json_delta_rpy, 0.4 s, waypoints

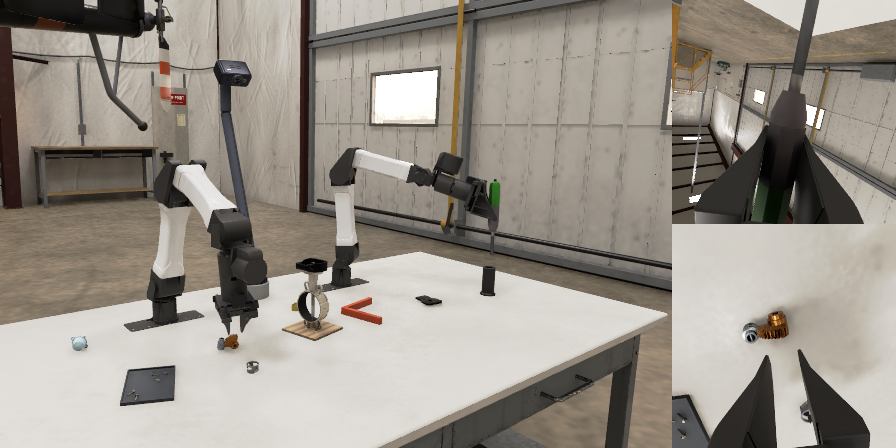R 351 -247 55, -1 9 -100, 30 95 8, 27. L 451 562 258, 81 52 -29, -54 84 -1, 30. Camera 1438 -815 511, -77 61 -17, 62 79 2

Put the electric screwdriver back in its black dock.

{"left": {"position": {"x": -41.4, "y": 55.1, "z": -27.1}, "rotation": {"roll": -0.7, "pitch": 1.4, "yaw": 9.1}, "grip": 0.27}}
